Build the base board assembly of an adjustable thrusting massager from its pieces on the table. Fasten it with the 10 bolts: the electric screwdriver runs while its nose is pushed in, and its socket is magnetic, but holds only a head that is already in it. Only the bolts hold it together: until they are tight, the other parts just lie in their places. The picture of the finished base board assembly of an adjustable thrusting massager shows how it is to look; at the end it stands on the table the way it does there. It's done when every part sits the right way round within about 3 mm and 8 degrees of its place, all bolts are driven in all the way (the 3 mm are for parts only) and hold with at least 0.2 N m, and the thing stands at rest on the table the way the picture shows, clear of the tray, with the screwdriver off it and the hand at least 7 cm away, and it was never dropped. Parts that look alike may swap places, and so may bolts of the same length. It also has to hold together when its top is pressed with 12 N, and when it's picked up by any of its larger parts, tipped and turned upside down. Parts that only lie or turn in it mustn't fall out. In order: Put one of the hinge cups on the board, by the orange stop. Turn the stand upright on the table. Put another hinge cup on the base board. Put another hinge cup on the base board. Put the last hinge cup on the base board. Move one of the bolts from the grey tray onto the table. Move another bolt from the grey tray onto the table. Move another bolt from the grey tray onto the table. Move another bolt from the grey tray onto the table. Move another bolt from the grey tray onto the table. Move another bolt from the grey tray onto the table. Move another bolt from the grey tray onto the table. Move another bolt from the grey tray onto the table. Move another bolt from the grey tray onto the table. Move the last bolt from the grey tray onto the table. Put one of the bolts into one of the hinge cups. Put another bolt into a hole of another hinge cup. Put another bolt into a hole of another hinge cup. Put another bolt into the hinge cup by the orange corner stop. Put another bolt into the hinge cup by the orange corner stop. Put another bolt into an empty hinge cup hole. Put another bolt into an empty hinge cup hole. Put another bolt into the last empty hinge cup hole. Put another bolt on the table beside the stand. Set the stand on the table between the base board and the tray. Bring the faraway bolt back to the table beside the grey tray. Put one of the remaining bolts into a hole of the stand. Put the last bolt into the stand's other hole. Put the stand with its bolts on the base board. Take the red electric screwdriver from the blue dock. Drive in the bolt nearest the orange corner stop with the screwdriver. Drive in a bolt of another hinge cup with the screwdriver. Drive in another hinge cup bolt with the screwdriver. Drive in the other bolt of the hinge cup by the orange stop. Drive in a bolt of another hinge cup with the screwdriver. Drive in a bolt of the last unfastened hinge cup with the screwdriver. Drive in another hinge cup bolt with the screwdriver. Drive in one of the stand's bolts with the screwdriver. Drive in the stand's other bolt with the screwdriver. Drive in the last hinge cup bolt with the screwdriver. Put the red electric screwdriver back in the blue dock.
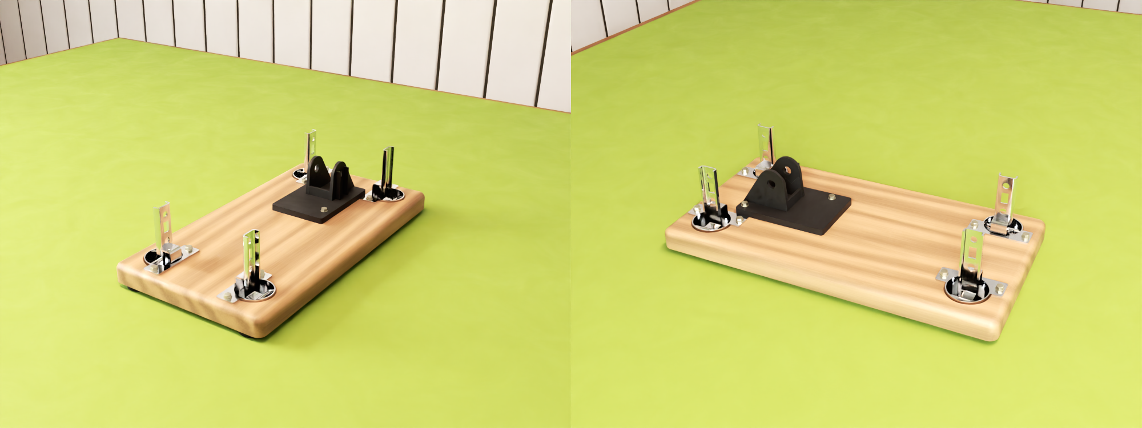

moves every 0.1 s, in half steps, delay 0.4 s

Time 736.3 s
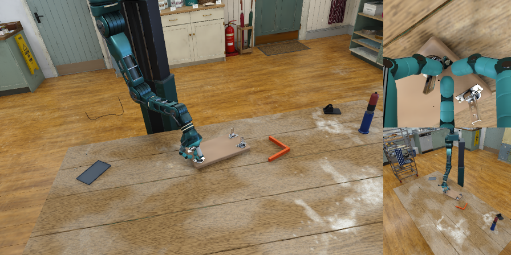C534 R488703490501600499440502580015t500484637i513508637m487508636e426639549

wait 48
R500496500
R500488500
R499474502
R498462501
R492462500501502502500
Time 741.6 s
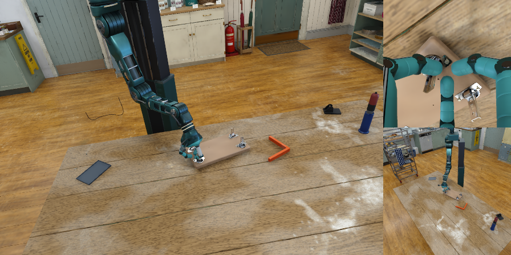C534 R488702490500600500440501580015t500484637i513508637m487508636e427638548

R484472501501506502500
R463486503501514502500
R439496506501524502500
R416502507499532504500
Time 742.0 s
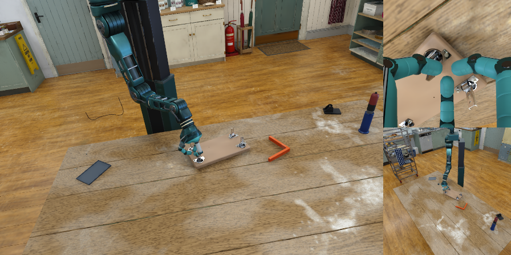C534 R487696490500600499440501580015t500484637i513508637m487508636e427638548

R403504504497536505500
R397506504497540505500
R395508505497542505500
R397506504498540507500
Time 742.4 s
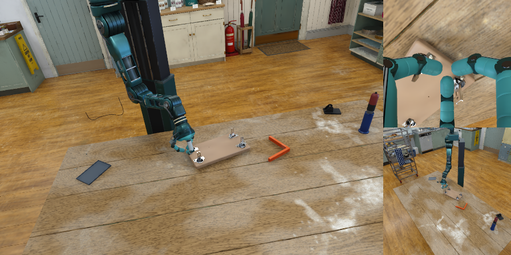C534 R477693491499600500452500588015t500484637i513508637m487508636e422640551

R395506505498540507500
R395506505497540505500
R395506507495540506500
R395506507495540506500
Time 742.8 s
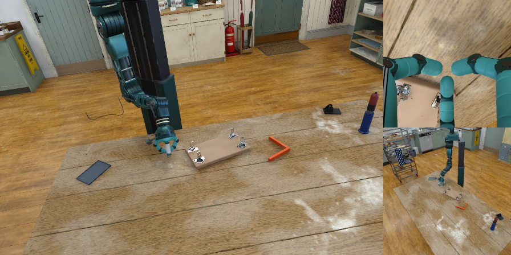C534 R454695492496600499480500598015t500484637i513508637m487508636e412642560

R394506507495540506500
R394506507495540506500
R395508505495540506500
R397510504494540508500
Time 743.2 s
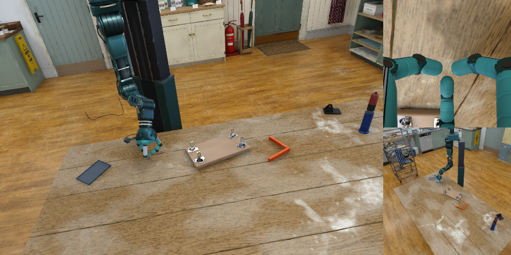C534 R431696493492600498510503599015t500484637i513508637m487508636e405642568

R395510507494540508500
R394510507494540506500
R392510503493540504500
R392510503492540507500
